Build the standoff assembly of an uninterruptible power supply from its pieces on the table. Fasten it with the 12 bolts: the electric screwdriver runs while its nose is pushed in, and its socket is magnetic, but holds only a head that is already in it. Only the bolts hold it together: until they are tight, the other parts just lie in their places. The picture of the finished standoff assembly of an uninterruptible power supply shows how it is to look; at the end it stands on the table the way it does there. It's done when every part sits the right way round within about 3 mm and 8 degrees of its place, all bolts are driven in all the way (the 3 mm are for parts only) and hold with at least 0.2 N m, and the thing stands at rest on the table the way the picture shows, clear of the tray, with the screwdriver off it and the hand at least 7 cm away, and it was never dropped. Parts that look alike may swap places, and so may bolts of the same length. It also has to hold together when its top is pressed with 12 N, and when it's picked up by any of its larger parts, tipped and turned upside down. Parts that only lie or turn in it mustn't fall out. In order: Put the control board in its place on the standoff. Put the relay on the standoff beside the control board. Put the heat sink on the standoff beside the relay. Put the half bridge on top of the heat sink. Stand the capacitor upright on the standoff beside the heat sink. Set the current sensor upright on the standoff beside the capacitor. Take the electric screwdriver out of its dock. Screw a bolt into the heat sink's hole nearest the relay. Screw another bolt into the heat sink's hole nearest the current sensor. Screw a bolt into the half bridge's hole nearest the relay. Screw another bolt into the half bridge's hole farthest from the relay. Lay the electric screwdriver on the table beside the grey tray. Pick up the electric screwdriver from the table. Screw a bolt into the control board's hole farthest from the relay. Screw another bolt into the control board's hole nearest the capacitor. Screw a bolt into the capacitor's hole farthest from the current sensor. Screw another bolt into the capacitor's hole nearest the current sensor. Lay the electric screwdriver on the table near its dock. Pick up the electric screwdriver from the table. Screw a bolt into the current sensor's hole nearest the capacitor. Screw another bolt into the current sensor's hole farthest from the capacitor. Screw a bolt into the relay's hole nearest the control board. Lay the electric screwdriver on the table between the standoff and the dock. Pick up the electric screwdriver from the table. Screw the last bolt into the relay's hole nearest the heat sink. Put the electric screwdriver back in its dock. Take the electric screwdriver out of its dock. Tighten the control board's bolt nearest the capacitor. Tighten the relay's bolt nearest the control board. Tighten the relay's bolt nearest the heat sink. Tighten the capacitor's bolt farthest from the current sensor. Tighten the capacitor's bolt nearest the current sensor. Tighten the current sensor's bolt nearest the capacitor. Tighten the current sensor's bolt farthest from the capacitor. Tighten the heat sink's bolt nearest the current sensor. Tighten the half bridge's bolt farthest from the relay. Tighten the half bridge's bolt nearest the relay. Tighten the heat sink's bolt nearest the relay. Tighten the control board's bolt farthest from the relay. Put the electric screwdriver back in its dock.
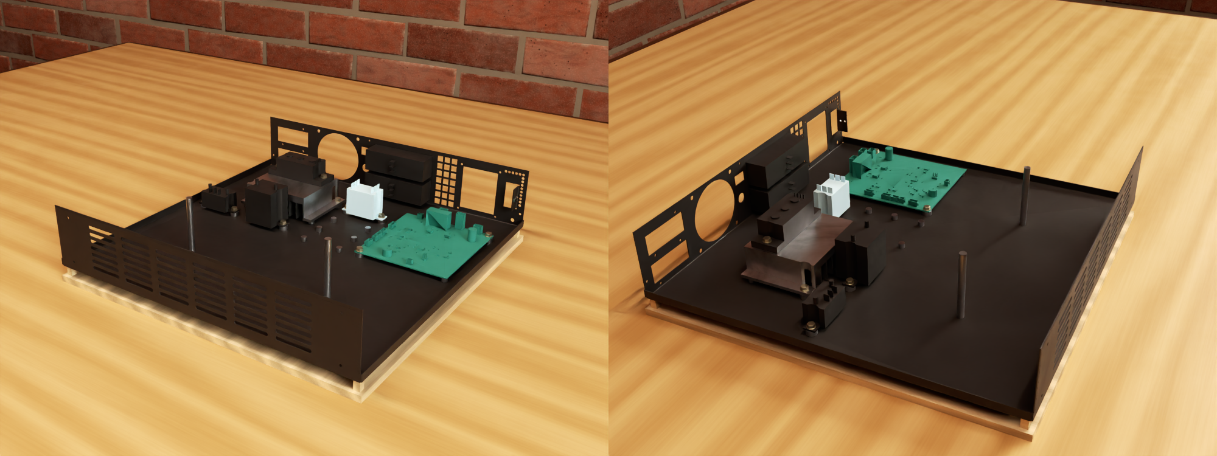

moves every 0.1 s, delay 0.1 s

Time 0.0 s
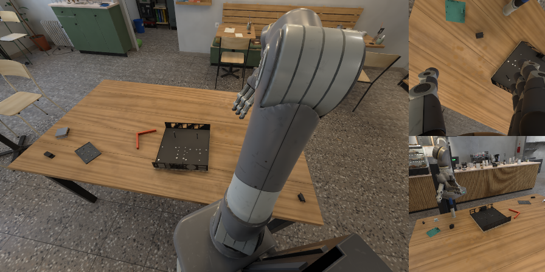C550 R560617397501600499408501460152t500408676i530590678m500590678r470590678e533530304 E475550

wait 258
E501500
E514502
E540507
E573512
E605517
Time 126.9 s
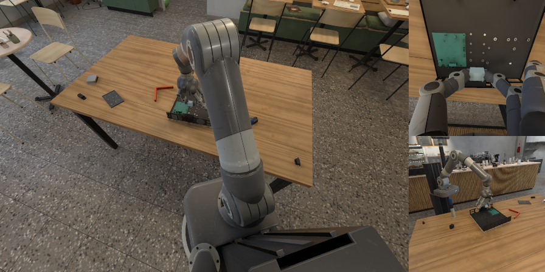C558 R480671419502600500596498473024t500475676i530606671m500522678r470606671e505552339 E485558

hold
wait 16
R500502499500499500500
R500506499
R501513499
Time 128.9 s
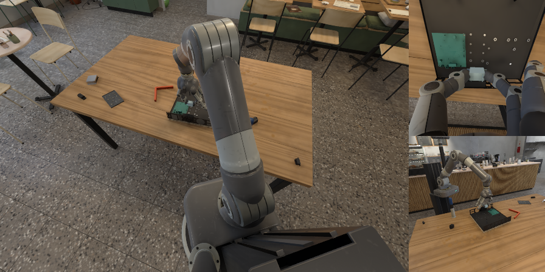C558 R481671418502600500597498474024t500475676i530606671m500522678r470606671e505552339 E485558

R501518499
R501520500
R501520500
R501519500
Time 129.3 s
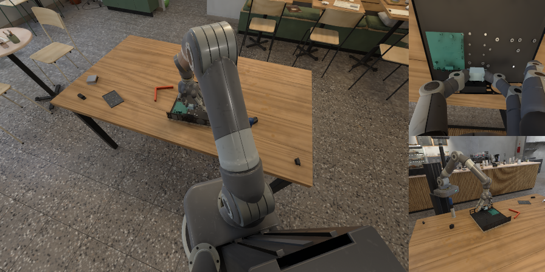C558 R481679418502600500597498474024t500475676i530606671m500522678r470606671e505554342 E485558

R500516500
R501512500
R501508500
R501504499
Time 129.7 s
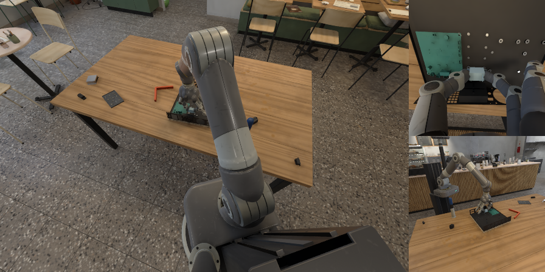C558 R481686418502600500597498474024t500475676i530606671m500522678r470606671e504558345 E485558

R500502499
hold
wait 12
R500501500
R499503500
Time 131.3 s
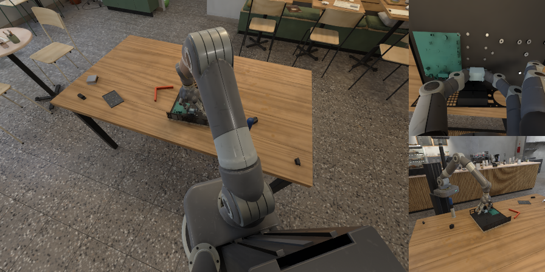C558 R481687418502600500597498474024t500475676i530606671m500522678r470606671e503558345 E485558

R499505500
R499506499
R499504499
hold
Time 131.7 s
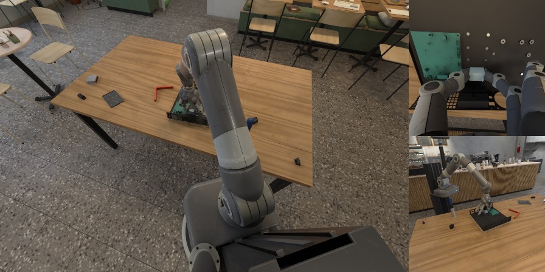C558 R481689418502600500597498474024t500475676i530606671m500522678r470606671e503559345 E485558

hold
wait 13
R500500501
R501500501
hold
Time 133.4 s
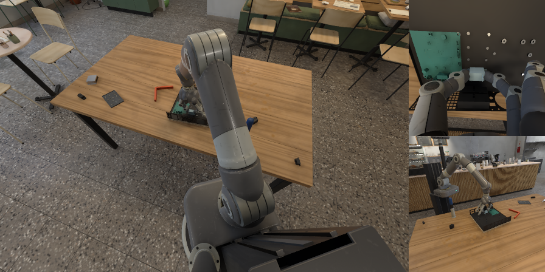C558 R481689418502600500597498474024t500475676i530606671m500522678r470606671e503559346 E485558

hold
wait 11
R500501500
hold
R500501500
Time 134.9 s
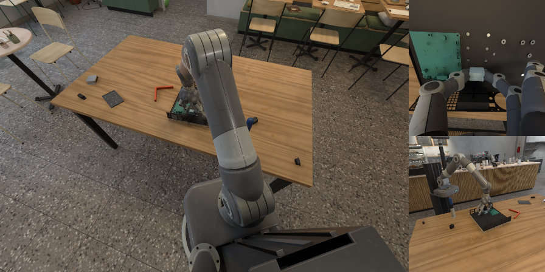C558 R481690418502600500597498474024t500475676i530606671m500522678r470606671e503559346 E485558

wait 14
Rt500503499i500503498m500494498r500503498
Rt500501500i500501499m500498500r500501499
Rt500499500i500501500m500501500r500501500
Rt500498500m500502500
Rt500496500m500504500
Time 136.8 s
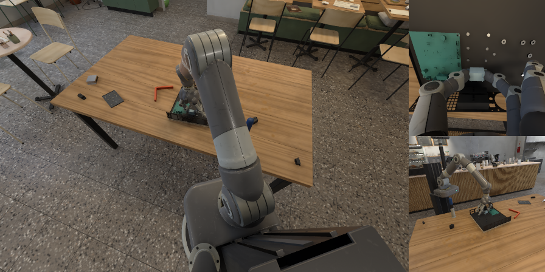C558 R481690418502600500597498474025t500474676i530604673m500523678r470604673e503559346 E485558

Rt500496500i500501500m500504500r500501500
Ri500503498m500504500r500503498
Ri500510493r500510493
Rt500499500i500508494r500508494
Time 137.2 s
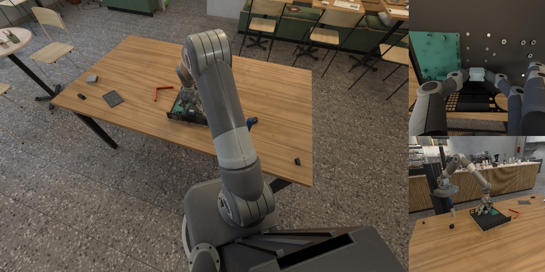C558 R481690418502600500597498474034t500470676i530607671m500527678r470607671e503559346 E485558

Ri500514489r500514489
Ri500510492r500510492
Ri500509492r500509492
hold
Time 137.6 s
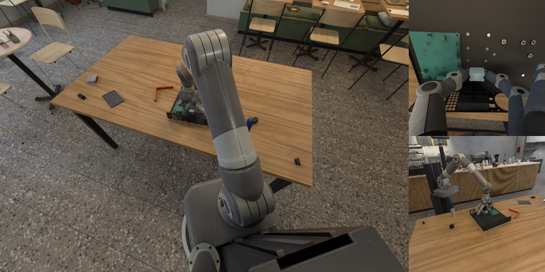C558 R481690418502600500597498474035t500470676i530619662m500528678r470619662e503559346 E485558

Ri500502498r500502498
Ri500505496r500505496
Ri500505496r500505496
hold
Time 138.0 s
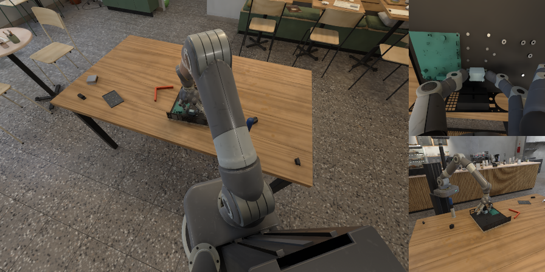C558 R481690418502600500597498474035t500470676i530623659m500528678r470623659e503559346 E485558

hold
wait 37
E503499
E520498
E549496
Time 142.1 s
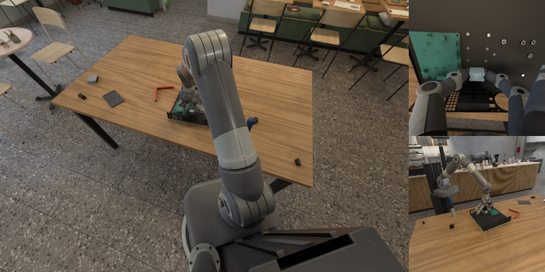C558 R485690418502600500596498472035t500470676i530623658m500528678r470623658e505559346 E486558

E578494
E592493
E585494
E557496
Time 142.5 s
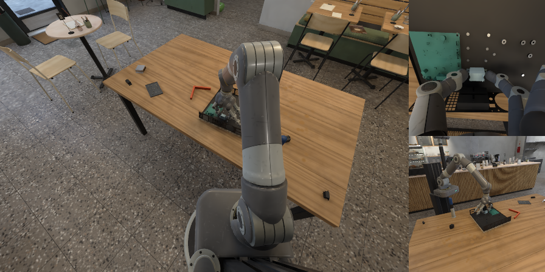C557 R540690414502600500583498445035t500470676i530623658m500528678r470623658e538560339 E504557

hold
hold
hold
hold
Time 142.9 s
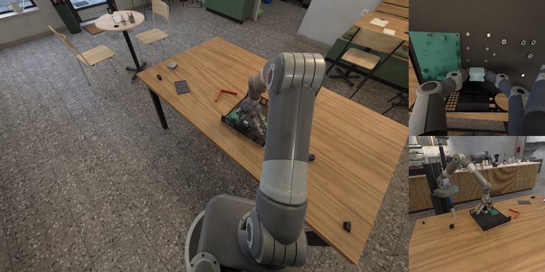C556 R566690406502600499574498433035t500470676i530623658m500528678r470623658e552560332 E512556

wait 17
R500499500
R500494500
R500487500
R501477500
R501468500
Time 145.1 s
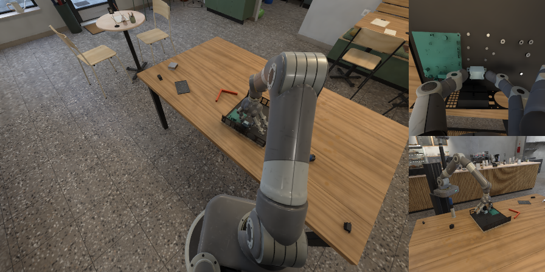C556 R566688406502600499574498433035t500470676i530623658m500528678r470623658e552558331 E512556

R500460500
R500460500
R501469500e502490488
R501481500
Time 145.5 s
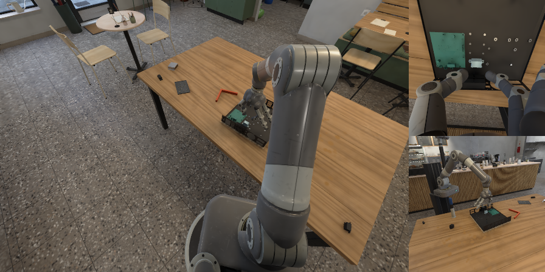C556 R566670406502600500574499433035t500470676i530623658m500528678r470623658e552551323 E512556

R501492500
hold
hold
hold
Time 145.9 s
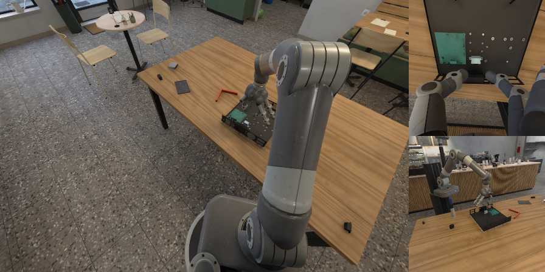C556 R566666406502600499574498433035t500470676i530623658m500528678r470623658e552550322 E512556

hold
R498500500 B500500504
R493500501500499500500 B500500514
R484500502500497500500 B500500526
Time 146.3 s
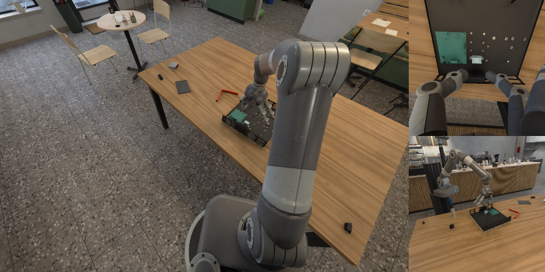C556 R565666406502600499574498433035t500470676i530623658m500528678r470623658e552550322 E512556

R476499503500496500500 B500500536
R473500502500496500500 B500500546
R474500502500496500500 B500500555
R476500501500495499500 B500500562
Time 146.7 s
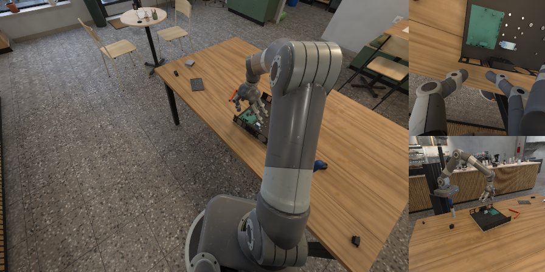C556 R555666407501600499578499437035t500470676i530623658m500528678r470623658e550550323 E512556

R479500501500496499500 B500500568
R481499501500497500500 B500500574
R484499500500497500500 B500500577
R488500500 B500500577
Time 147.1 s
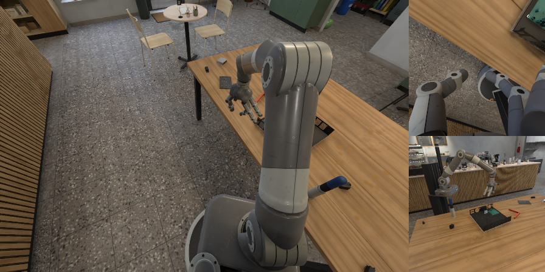C556 R546666408502600499582498442035t500470676i530623658m500528678r470623658e547550323 E512556

R494500500 B500500577
B500500575
R502499500 B500500571
R507499499 B500500566
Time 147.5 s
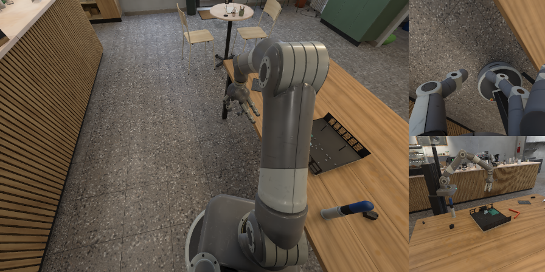C556 R544666408502600499582498443035t500470676i530623658m500528678r470623658e543550323 E512556

R512500499500502501500 B500500559
R516500499500503501500 B500500550
R520500500500504500500 B500500540
R523500499500504500500 B500500530
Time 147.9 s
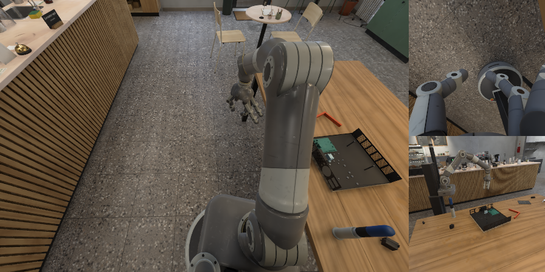C556 R551666408502600499580498440035t500470676i530623658m500528678r470623658e546550323 E512556

R526500498500504500500 B500500520
R528500497500505500500 B500500509
R527500497500505500500 B503500501
R522500498500504500500 B508500499
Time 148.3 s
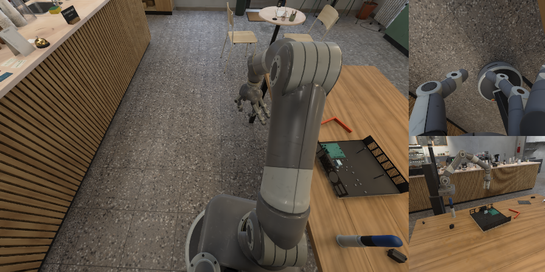C556 R562666407502600499575498434035t500470676i530623658m500528678r470623658e549550323 E512556

R514501499 B515500499
R506501500 B521500500
B527500500
R501500500 B533500500
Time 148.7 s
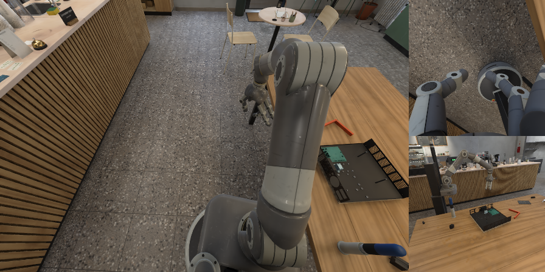C556 R566666406502600499574498433035t500470676i530623658m500528678r470623658e550550321 E512556

B539500500
B544500500
B549500500
B554500500
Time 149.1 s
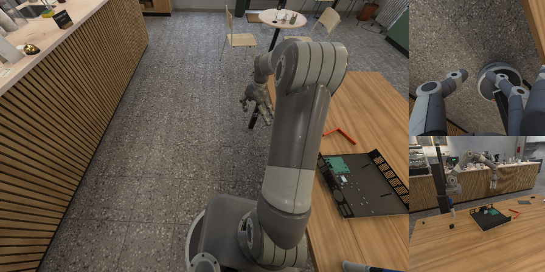C556 R566666406502600499574498433035t500470676i530623658m500528678r470623658e550550320 E512556

B558500500
B562500500
B565500501
R499500500 B567500501
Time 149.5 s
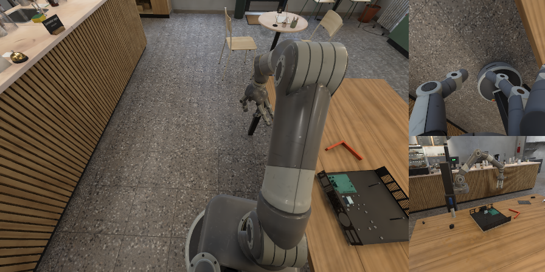C556 R566666406502600499574498433035t500470676i530623658m500528678r470623658e551550323 E512556

B569500501
R500500500 B571500500
B572500500
B572500500
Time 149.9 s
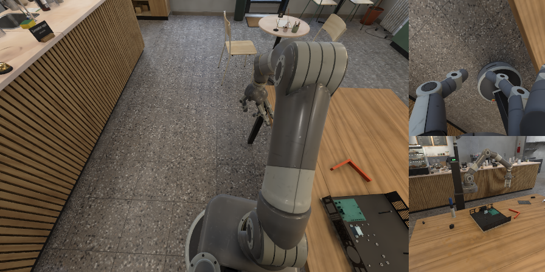C556 R566666406502600499574498433035t500470676i530623658m500528678r470623658e550550319 E512556

B573500501
B572500501
B570500500
B568500500
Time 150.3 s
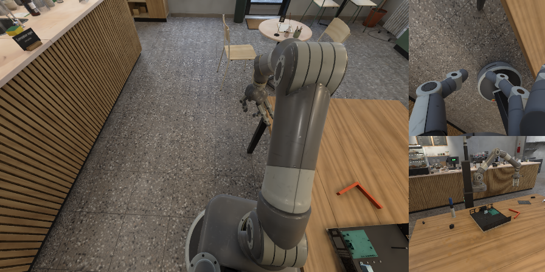C556 R566666406502600499574498433035t500470676i530623658m500528678r470623658e551550323 E512556

B565500500
B562500501
B559500501
B556500500
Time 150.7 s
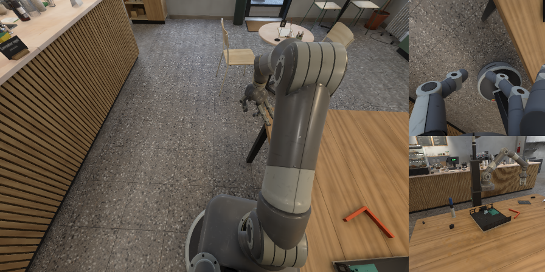C556 R566666406502600499574498433035t500470676i530623658m500528678r470623658e550550319 E512556

B551500500
B546500500
R500499499 B540500500
B535500500
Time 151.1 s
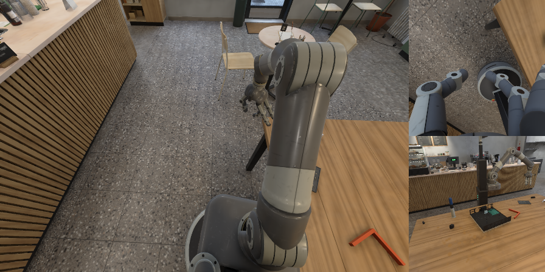C556 R566666406502600499574498433035t500470676i530623658m500528678r470623658e551550322 E512556

B530500500
B524500500
B517500500
B510500500
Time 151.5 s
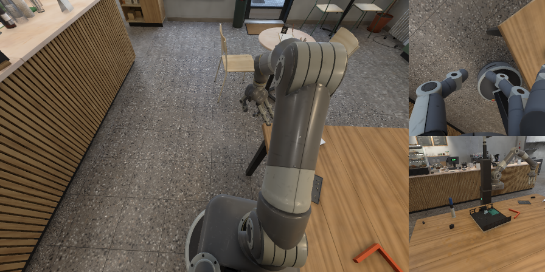C556 R566666406502600499574498433035t500470676i530623658m500528678r470623658e550550321 E512556

B504500500
R501499499501501500500 B501500496
R505500499 B500500489
R513500498500502500500 B500500480
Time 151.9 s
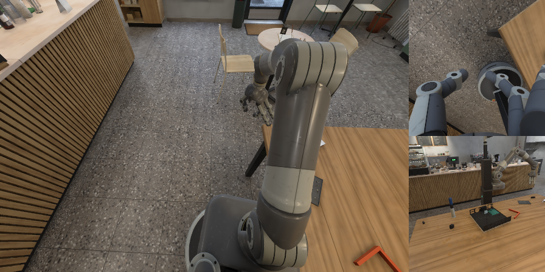C556 R567666406502600499574498432035t500470676i530623658m500528678r470623658e551550323 E512556

R520500497500503501500 B500500471
R522500496500504501500e512500498 B500500462
R522500495500504500500 B500500455
R520500496500504500500 B500500448
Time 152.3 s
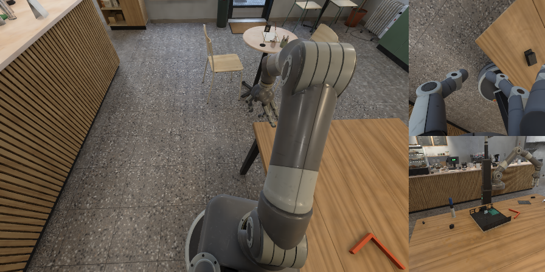C556 R575666405501600499570498429035t500470676i530623658m500528678r470623658e553550322 E512556

R519500496500503500500 B500500441
R518500495500503500500 B500500435
R516500496500503500500 B500500431
R514499496500502500500 B500500427
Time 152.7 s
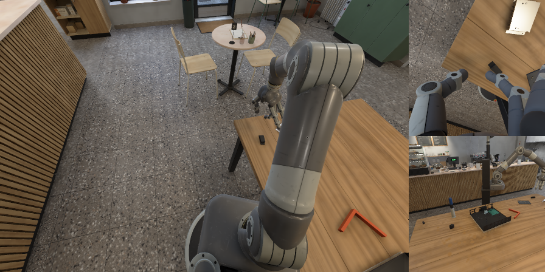C556 R583666403502600499567498425035t500470676i530623658m500528678r470623658e555550322 E512556

R512500497500502500500 B500500424
R510500497 B500500421
R508500497500502500500 B500500419
R506499498 B500500419
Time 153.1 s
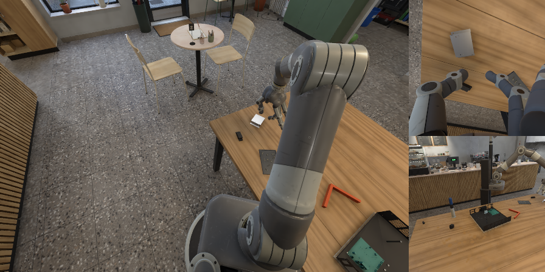C556 R588666401501600499565498424035t500470676i530623658m500528678r470623658e557550322 E512556

R503500499 B500500420
R500500500 B500500421
R498500500 B500500423
R496500501500499500500 B500500426
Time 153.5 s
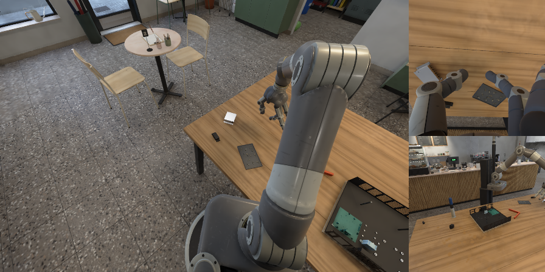C556 R589666401501600499564498423035t500470676i530623658m500528678r470623658e557550322 E512556

R493500502 B500500431
R490500503500498500500 B500500436
R488499503 B500500442
R487499503501498500500 B500500449
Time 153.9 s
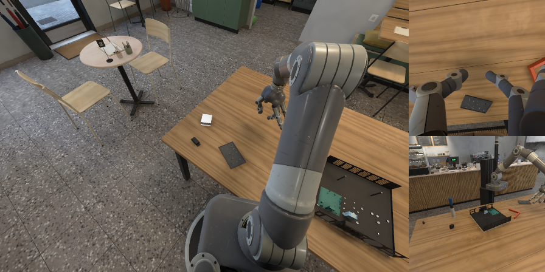C556 R585666402501600499566498425035t500470676i530623658m500528678r470623658e557550322 E512556

R485500504501497500500 B500500455
R483500504500497499500 B500500463
R482500504499497499500 B500500471
R479500504500496500500 B500500480
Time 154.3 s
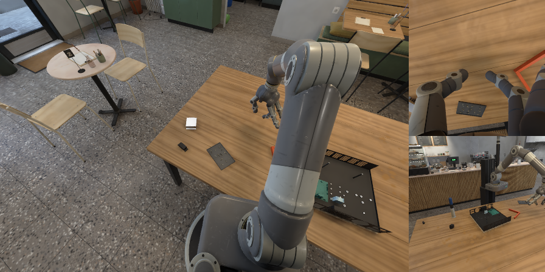C556 R578666404502600499568498427035t500470676i530623658m500528678r470623658e555550322 E512556

R479500504500496500500 B500500489
R478500504500496500500
R480500504500496500500
R486500502
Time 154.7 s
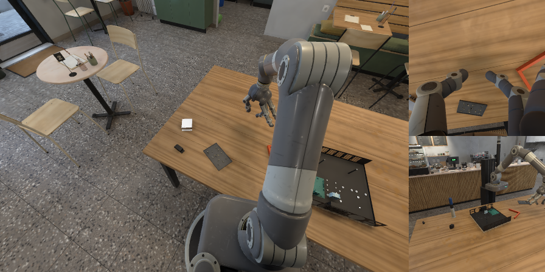C556 R568666406502600499573498432035t500470676i530623658m500528678r470623658e552550322 E512556

R492500501500499500500
R496500500
hold
hold
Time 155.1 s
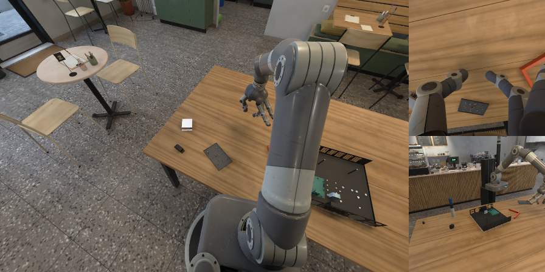C556 R566666406502600499574498433035t500470676i530623658m500528678r470623658e551550323 E512556

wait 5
R499500500t500499500m500501500
R494501500500499500500
R487503500500497500500t500496500m500503500
R476504500500494500500t500497500
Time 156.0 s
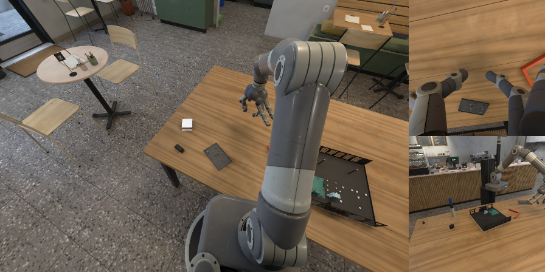C556 R565666406502600499574498433036t500469676i530623658m500529678r470623658e550550323 E512556

R466505500500492500500t500496500m500503500
R457506501500490500500t500496500m500504500
R452507502500488501500
R449506501501488501500t500494500m500506500
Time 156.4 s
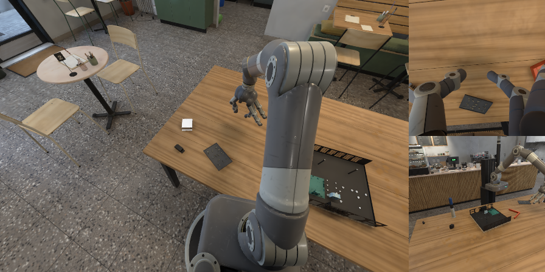C556 R551669406502600499582498442043t500466676i530623658m500532678r470623658e545550323 E512556

R449505500501488500500t500497500m500503500
R449506499500488500500t500494500m500506500
R449508501500488501500t500497500m500503500
R449509503500488501500t500493500m500507500
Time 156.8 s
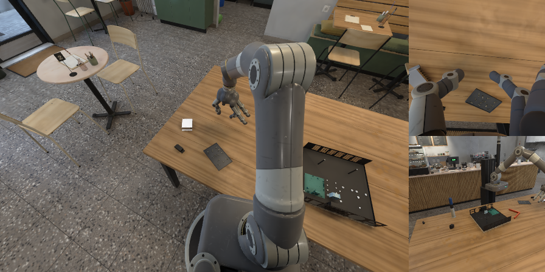C556 R528672407501600500591499459053t500461676i530623658m500537678r470623658e537551324 E512556

R447509503501488501500t500496500m500503500e483511508
R447508503501489501500t500493500m500507500
R449507502501489500500t500496500m500503500
R450507502501489500500t500493500m500507500
